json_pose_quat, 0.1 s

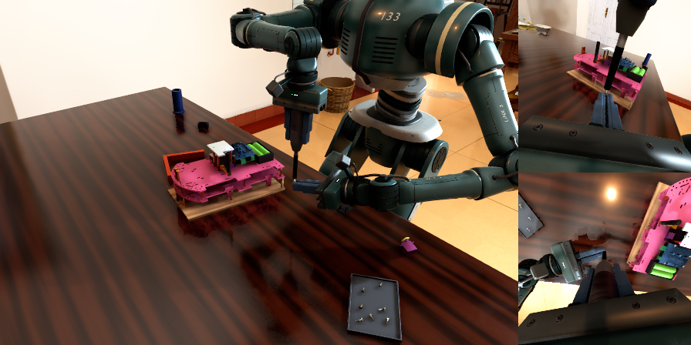R 437 78 228, 1 0 -100, 34 -94 0, 31. L 435 89 97, 33 -92 -22, -94 -34 0, 2. Base. Camera 1031 685 634, -53 -67 -51, -78 62 0
{"right": {"position": [0.437, 0.078, 0.228], "rotation": [0.000, 0.985, 0.174, 0.004], "gripper": 0.031}, "left": {"position": [0.435, 0.089, 0.097], "rotation": [0.358, 0.640, -0.447, 0.512], "gripper": 0.002}, "base": [0.000, 0.000, 0.000]}

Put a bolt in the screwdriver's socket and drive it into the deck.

{"right": {"position": [0.436, 0.079, 0.230], "rotation": [-0.001, 0.985, 0.174, 0.003], "gripper": 0.000}, "left": {"position": [0.435, 0.089, 0.099], "rotation": [0.359, 0.639, -0.446, 0.514], "gripper": 0.000}}
